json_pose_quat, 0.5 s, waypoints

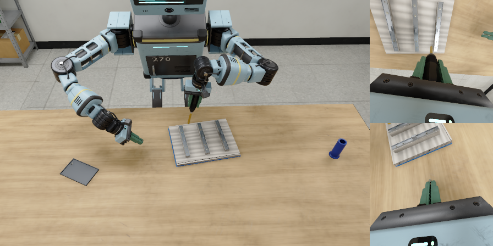R 522 -156 832, 0 68 -73, 100 -1 0, 2. L 427 100 976, -2 -16 -99, -1 -99 16, 29. Base. Camera 1385 19 1871, -68 3 -73, 4 100 0
{"right": {"position": [0.522, -0.156, 0.832], "rotation": [0.259, -0.660, -0.656, -0.260], "gripper": 0.002}, "left": {"position": [0.427, 0.100, 0.976], "rotation": [0.082, 0.997, -0.004, -0.008], "gripper": 0.029}, "base": [0.000, 0.000, 0.000]}

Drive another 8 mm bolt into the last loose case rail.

{"right": {"position": [0.522, -0.156, 0.831], "gripper": 0.000}, "left": {"position": [0.505, 0.006, 0.963], "rotation": [0.312, 0.950, -0.003, -0.009], "gripper": 0.000}}
